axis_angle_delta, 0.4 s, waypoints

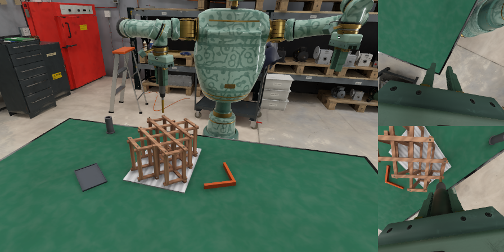R 354 -349 344, -2 2 -100, -64 -77 0, 34. L 465 335 446, 0 0 -100, -100 5 0, 26. Base. Camera 1309 -237 628, -88 1 -47, 0 100 2

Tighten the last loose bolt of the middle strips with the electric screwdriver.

right position: -0.1 -0.1 -0.2; rotation: 0.00 0.01 -1.00 8.1; gripper: 2.4
left position: 0.0 0.0 0.0
